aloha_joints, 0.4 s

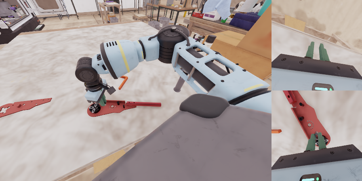R joints 128 19 -104 93 96 -78 27, 517 -57 78, -1 0 -100, -71 70 0, 12. L joints 126 87 -104 120 86 -82 30, 393 439 63, -1 0 -100, 7 100 0, 18. Torso joints 346. Base. Head -35 49. Camera 198 -45 484, 54 -38 -76, -57 -82 0
[2.204, 1.511, -1.811, 2.094, 1.500, -1.437, 0.517, 0.17, 2.234, 0.337, -1.817, 1.620, 1.678, -1.367, 0.466, 0.11, 0.346, 0.000, 0.000, 0.000, -0.612, 0.856]

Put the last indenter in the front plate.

[2.217, 1.513, -1.819, 2.097, 1.501, -1.439, 0.517, 0.17, 2.192, 0.203, -1.840, 1.427, 1.687, -1.330, 0.287, 0.08, 0.347, 0.000, 0.000, 0.000, -0.609, 0.857]
